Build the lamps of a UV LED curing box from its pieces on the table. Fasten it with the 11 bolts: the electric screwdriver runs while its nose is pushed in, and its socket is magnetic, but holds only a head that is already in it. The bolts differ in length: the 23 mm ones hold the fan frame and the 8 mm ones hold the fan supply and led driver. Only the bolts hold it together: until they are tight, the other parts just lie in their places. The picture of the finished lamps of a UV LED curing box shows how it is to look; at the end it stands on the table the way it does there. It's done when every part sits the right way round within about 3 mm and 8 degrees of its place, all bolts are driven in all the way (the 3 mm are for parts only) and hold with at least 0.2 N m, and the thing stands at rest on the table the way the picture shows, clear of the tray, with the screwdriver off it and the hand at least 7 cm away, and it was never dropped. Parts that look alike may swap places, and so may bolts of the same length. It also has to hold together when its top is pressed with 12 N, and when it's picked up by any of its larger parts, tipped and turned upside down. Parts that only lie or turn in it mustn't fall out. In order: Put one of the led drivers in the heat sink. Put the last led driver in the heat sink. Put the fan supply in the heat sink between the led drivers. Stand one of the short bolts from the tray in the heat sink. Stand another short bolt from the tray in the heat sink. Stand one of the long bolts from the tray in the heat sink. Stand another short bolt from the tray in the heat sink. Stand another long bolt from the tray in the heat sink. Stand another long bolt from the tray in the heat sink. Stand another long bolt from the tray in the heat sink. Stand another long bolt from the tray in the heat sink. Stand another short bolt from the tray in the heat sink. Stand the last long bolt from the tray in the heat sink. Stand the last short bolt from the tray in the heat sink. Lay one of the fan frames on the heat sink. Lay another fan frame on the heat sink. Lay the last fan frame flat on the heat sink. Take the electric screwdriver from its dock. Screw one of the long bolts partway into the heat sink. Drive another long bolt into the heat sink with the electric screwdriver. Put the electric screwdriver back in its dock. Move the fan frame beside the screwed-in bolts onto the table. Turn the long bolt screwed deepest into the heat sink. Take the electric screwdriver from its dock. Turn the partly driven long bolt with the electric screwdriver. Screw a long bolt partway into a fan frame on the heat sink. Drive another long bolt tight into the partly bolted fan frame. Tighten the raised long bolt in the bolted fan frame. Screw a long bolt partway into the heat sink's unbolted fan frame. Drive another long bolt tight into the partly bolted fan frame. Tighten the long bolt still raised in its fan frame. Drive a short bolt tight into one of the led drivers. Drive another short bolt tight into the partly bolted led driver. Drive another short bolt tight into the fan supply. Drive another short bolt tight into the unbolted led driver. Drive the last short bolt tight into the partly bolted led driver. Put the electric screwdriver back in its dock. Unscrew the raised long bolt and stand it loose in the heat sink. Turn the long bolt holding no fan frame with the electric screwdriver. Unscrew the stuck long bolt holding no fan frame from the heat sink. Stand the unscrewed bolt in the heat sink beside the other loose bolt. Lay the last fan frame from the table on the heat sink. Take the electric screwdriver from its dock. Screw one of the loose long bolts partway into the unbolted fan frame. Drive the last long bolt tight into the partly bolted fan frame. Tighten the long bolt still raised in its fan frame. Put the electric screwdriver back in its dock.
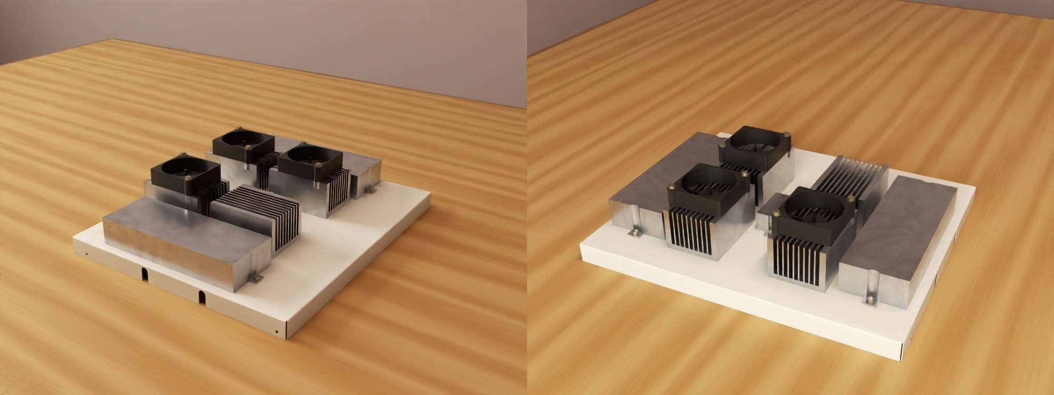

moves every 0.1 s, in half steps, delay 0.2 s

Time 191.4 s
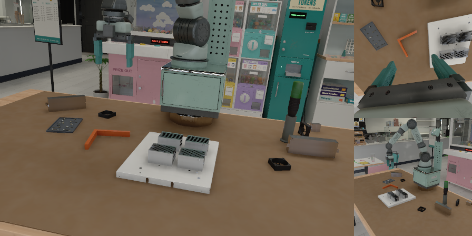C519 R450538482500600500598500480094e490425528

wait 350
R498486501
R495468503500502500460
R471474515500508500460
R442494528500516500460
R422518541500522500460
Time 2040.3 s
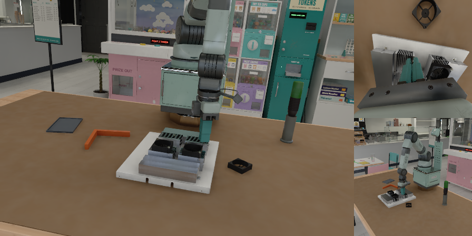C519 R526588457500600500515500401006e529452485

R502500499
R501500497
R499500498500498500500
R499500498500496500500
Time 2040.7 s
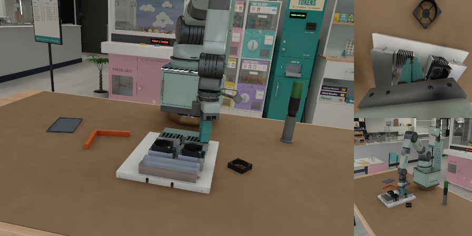C519 R526588457500600500517500401006e529452485

R497500499
R498500501500498500500
R499500503500498500500
R501500502500496500500
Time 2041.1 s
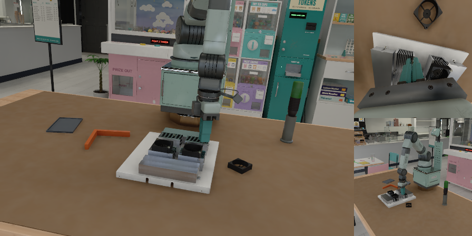C519 R526588457500600500519500402006e529452485

hold
R503500501
R503500501500498500500
R502500499500496500500
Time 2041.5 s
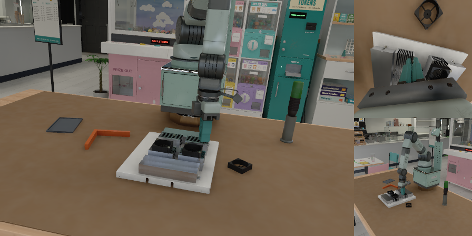C519 R526588457500600500520500402006e528452485

R501500497
R501500497500498500500
R499500498500498500500
R497500499
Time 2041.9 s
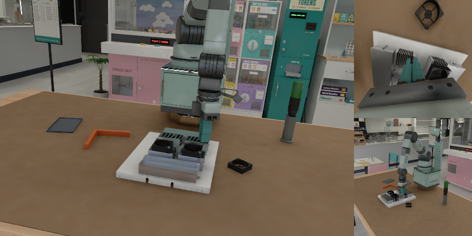C519 R526588457500600500522500402006e528452485

R497500499500498500500
R498500501500496500500
hold
R501500502500498500500
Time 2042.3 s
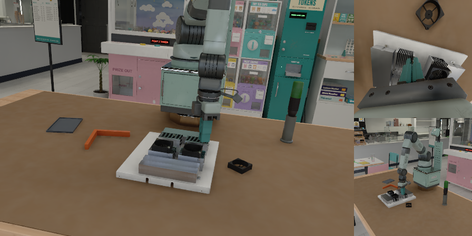C519 R526588457500600500524500403006e528452485

R501500502500498500500
R503500501500496500500
R502500499
R502498499500498500500
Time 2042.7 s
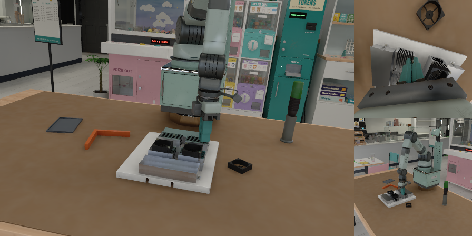C519 R526588457500600500525500403006e528452485

R501500497500498500500
R499500498500496500500
hold
R497498499
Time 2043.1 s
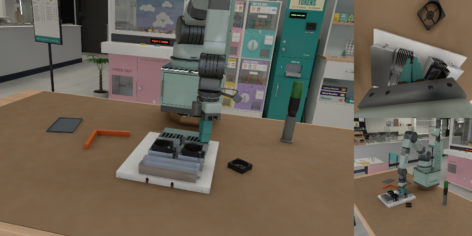C519 R526588457500600500527500404006e528452485

R498498501499498498500
hold
R499498503500496500500
hold
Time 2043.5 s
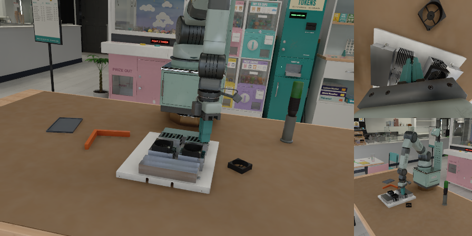C519 R526588457500600500529499404006e527452485

R501498502
R503498501500498500500
hold
R502498499500496500500
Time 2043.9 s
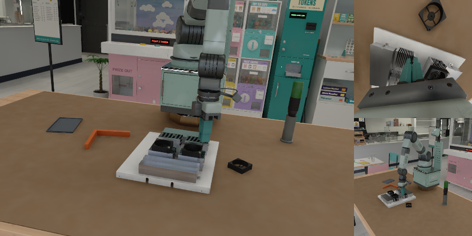C519 R526588457500600500530499405006e527452485

hold
R499498498500496500500
hold
R496500498500498500500
